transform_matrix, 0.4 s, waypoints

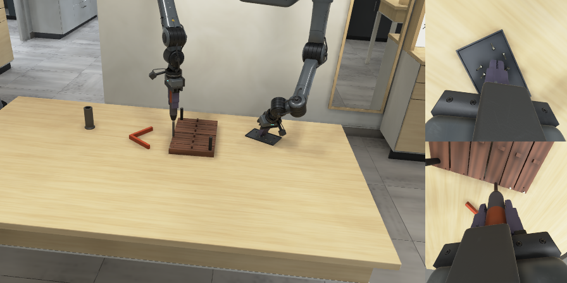R 512 -235 186, 0 1 -100, 69 72 0, 34. L 272 113 21, -37 -36 -86, -70 72 0, 2. Base. Camera 1960 490 893, -82 -30 -48, -38 93 6
right matrix: -0.721 0.693 -0.003 0.512 0.693 0.721 0.006 -0.235 0.006 0.003 -1.000 0.186; gripper: 0.034
left matrix: -0.616 -0.696 -0.368 0.272 -0.595 0.718 -0.362 0.113 0.516 -0.004 -0.857 0.021; gripper: 0.002
base: 0.000 0.000 0.000

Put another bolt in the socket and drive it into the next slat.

right matrix: -0.722 0.688 0.069 0.499 0.692 0.719 0.066 -0.246 -0.004 0.096 -0.995 0.187; gripper: 0.000
left matrix: -0.355 -0.878 -0.321 0.299 -0.836 0.451 -0.311 0.129 0.418 0.158 -0.895 0.059; gripper: 0.000
